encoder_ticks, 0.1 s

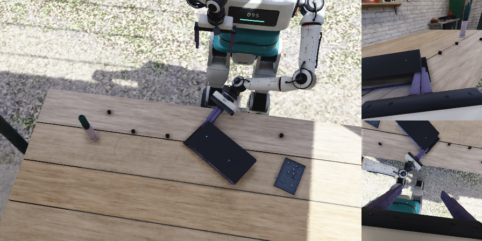R joints -20 143 59 127 -37 79 -112, 267 -143 356, 0 0 -100, 0 -100 0, 128. L joints 61 5 -118 91 -24 -61 -70, 483 -148 28, 77 -53 -34, -57 -82 0, 1. Torso joints 355. Base. Camera 1278 -70 1661, -44 -11 -89, -16 99 -4
1822,3670,2722,3491,1632,2945,775,128,2745,2107,700,3081,1778,1359,1250,1,355,0,0,2048

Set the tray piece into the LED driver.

1822,3669,2722,3491,1632,2945,775,128,2746,2105,702,3080,1786,1362,1247,16,355,0,0,2048
